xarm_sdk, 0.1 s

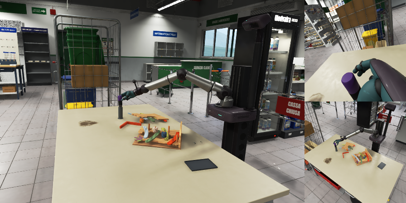R 740 -525 180, 83 -1 -56, -1 -100 1, 70, tips 15 4 124, 24 89 126, 6 89 125, -10 40 67, -22 39 59. Base. Camera 1198 1263 573, -38 -90 -22, -92 38 3
arm.set_servo_cartesian([739.6, -524.5, 180.4, 179.1, -56.0, 0.1])
arm.set_gripper_position(618)
arm.move_thumb(15.1, 4.5, 124.3)
arm.move_index(23.8, 89.1, 125.9)
arm.move_middle(6.4, 89.5, 125.2)
arm.move_ring(-9.9, 40.3, 67.3)
arm.move_little(-21.6, 39.2, 59.4)
base.move(0.0, 0.0, 0.0)

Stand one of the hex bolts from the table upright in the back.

arm.set_servo_cartesian([712.7, -523.6, 189.3, 179.2, -55.9, 0.3])
arm.set_gripper_position(622)
arm.move_thumb(14.9, 3.6, 124.1)
arm.move_index(23.9, 89.3, 125.9)
arm.move_middle(6.3, 89.8, 125.4)
arm.move_ring(-9.7, 40.3, 66.7)
arm.move_little(-21.4, 39.2, 59.5)
